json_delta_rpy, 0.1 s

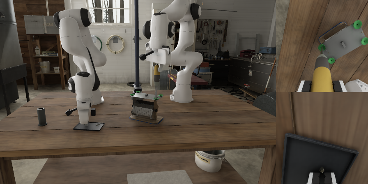R 477 -333 18, 0 0 -100, -100 -5 0, 7. L 473 64 321, -1 -1 -100, -93 -37 1, 32. Camera 1491 -138 473, -96 9 -27, 9 100 1

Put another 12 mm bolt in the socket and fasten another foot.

{"right": {"position": {"x": -0.2, "y": 0.6, "z": -0.7}, "grip": 0.11}, "left": {"grip": 0.01}}
